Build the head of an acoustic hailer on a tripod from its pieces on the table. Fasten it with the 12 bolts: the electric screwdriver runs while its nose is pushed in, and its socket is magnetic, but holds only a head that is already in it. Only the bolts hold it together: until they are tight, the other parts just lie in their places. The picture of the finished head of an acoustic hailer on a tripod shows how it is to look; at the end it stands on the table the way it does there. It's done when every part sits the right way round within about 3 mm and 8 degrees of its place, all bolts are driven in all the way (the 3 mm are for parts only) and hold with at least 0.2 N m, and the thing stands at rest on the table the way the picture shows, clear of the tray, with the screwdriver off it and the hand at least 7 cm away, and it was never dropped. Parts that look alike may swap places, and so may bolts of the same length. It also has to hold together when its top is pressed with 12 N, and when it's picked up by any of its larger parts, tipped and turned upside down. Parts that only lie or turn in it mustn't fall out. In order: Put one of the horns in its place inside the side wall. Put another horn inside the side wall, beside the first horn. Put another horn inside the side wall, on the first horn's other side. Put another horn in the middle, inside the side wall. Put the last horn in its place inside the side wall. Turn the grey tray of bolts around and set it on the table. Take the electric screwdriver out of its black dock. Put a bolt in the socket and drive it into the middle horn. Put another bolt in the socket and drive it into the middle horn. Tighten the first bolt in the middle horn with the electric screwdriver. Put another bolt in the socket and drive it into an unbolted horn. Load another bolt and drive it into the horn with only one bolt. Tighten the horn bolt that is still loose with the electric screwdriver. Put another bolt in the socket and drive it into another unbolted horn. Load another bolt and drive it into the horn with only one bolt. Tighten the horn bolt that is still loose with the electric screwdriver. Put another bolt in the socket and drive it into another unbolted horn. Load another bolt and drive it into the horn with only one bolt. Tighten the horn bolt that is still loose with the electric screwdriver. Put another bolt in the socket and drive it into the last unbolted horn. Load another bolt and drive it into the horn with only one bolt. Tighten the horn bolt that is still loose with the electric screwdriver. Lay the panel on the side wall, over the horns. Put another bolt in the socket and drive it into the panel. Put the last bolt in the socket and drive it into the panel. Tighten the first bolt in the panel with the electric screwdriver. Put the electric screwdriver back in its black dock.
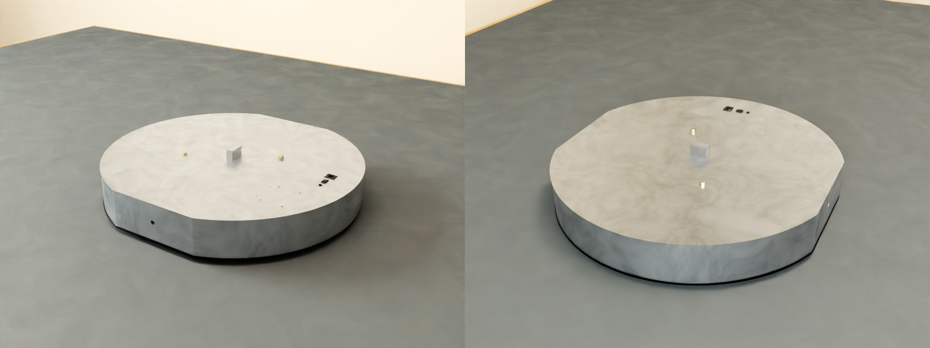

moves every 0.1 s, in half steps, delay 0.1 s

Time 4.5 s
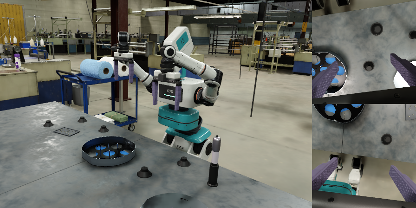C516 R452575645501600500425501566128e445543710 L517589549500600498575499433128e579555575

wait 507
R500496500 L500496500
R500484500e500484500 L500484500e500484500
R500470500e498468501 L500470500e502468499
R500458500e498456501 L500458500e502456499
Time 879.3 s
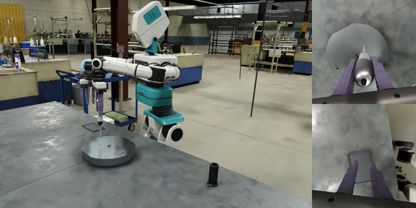C516 R390626683499600500588501547030e393566758 L429607573499600499458500591036e504551566

hold
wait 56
L497510499
L493524497
L495528499
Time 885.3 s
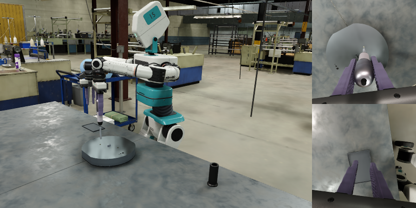C516 R390626683499600499588501547030e393566758 L428609573499600499458500591036e504552566

L497524499
L500516500
L502510499
L502504499
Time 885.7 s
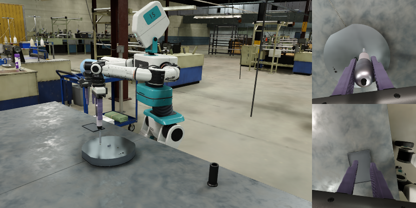C516 R390626683499600499588501547030e393566758 L428614572499600499458500591036e504554566

L500502500
L499500498
L496500498
L500500500
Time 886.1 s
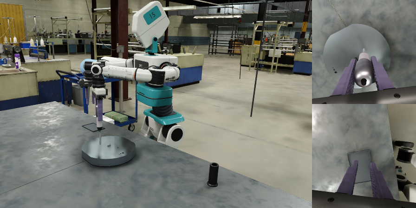C516 R390626683499600499588501547030e393566758 L427615572500600500458500591036e504554566

L505500501
L504500502
L497500502
L497500499
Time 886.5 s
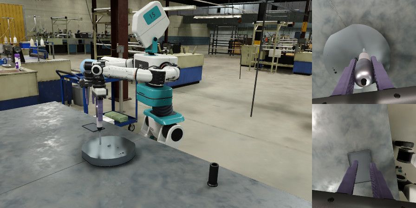C516 R390626683499600499588501547030e393566758 L428615572499600499458500591036e504554566

L500502496
L502502496
L504502502
L504500507
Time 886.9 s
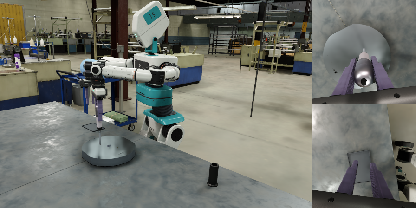C516 R390626683499600499588501547030e393566758 L428615572499600500458500591036e504554566

L504500507
L506498506
hold
hold
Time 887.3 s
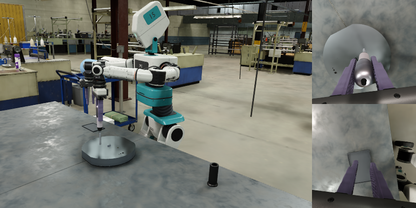C516 R390626683499600500588501547030e393566758 L428616573498600498458501591036e505554566

L502498503
hold
hold
hold
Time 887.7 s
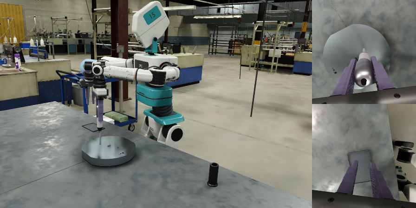C516 R390626683499600500588501547030e393566758 L428616573498600498458501591036e505554566

hold
hold
L500498500
L496500498
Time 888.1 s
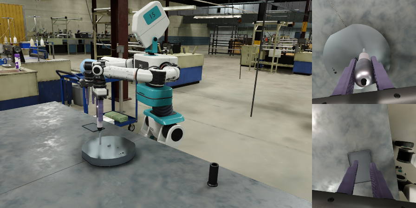C516 R390626683499600500588501547030e393566758 L428616573498600498458501591036e505554566

hold
L498504501
hold
L500506500
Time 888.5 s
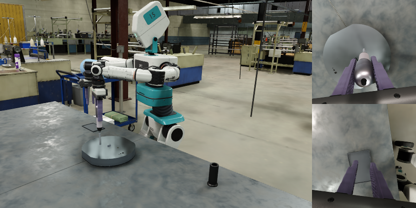C516 R390625683499600499588501547030e393566758 L427616572499600499458501591036e504554566

L500508500
L500510500
hold
L500508500
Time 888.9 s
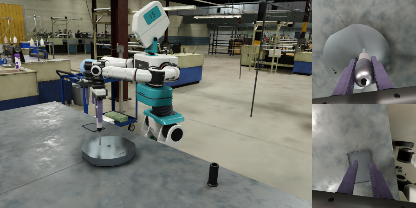C516 R390626683499600499588501547030e393566758 L427616572499600499458501591036e504554566

L500510500
hold
hold
hold
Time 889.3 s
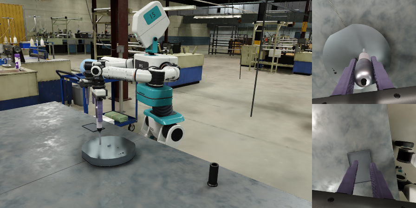C516 R390626683499600499588501547030e393566758 L427616572500600499458501591036e504555566

hold
hold
hold
hold
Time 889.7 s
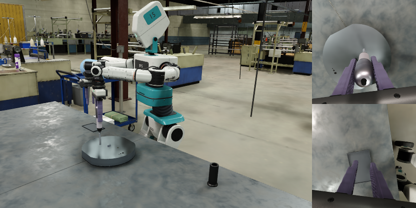C516 R390626683499600499588501547030e393566758 L427616572500600499458501591036e503555566

hold
hold
hold
hold
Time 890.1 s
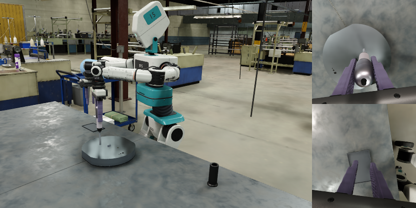C516 R390626683499600499588501547030e393566758 L427617572499600499458501591036e504555566

hold
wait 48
L500502500
L502494499
L502480499
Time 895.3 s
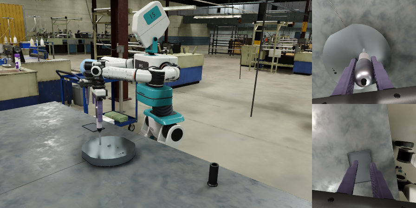C516 R390626683499600499588501547030e393566758 L427616572499600499458501591036e504554566

L502462499
L501444502
L498444501e498472504
L500456500
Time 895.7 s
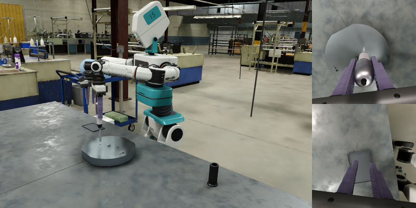C516 R390625683499600499588501547030e393566758 L428608572499600499458500591036e503550567

L500470500
L500484500
hold
hold
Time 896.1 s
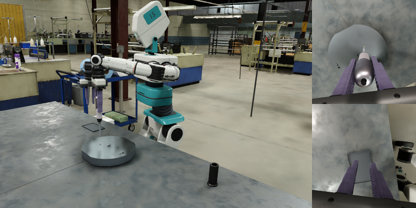C516 R390626683499600500588501547030e393566758 L428603572499600499458500591036e503548567

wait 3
R501500497 L503498498 B500500505
R502500487500498500500 L515498491500496500500 B500500519
R506500466500492500500 L538498478500492500500 B500500537
R512498449500488500500 L555498467501488502500 B500500550
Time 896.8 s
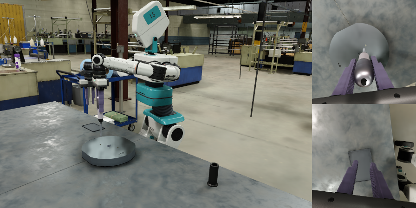C516 R391626673500600499584501555030e389566748 L439603566500600499450501587036e514549566

R514498452501488502500 L554498473501488502500 B500500552
R509500476 L531498489 B500500543
R496500509500502500500 L492498507501502497500 B500500526
R483500538499510498500 L453498519501510497500
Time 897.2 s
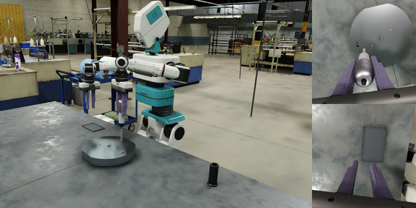C516 R398625653499600500573501568030e384566726 L463603555499600499436500577036e538550567

R480502549497512499500 L437498523499512498500
R485502541497510499500 L447496520497510499500
R493500523500506500500 L473498509498506501500
R500498507 L492498502
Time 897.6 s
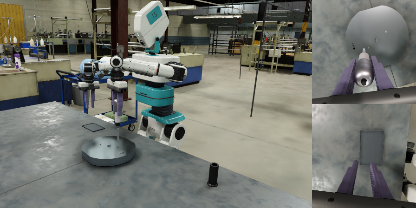C516 R394626661500600499578501563030e384566736 L452603559500600499442501581036e527549568

hold
hold
R498500501
hold
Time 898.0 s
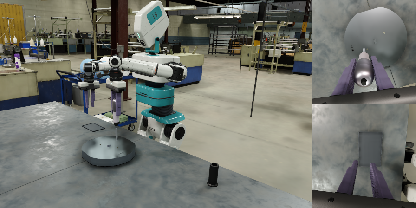C516 R394625661500600499578501562030e384566736 L452603559500600499442500581036e527549568

L500498500
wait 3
L508498498
L519498493
L537496485
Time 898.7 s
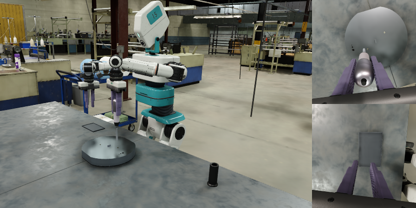C516 R394625661500600499578501563030e384566736 L454603558500600499442501581036e529549568

L556494476
L570494465
L580494459
L586494456
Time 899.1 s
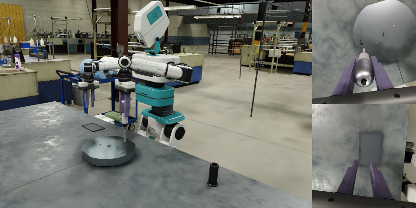C516 R394625661500600499578501563030e384566736 L469602551499600499442501581036e542550567

L587494455
L588496457
L589496459
L588496460
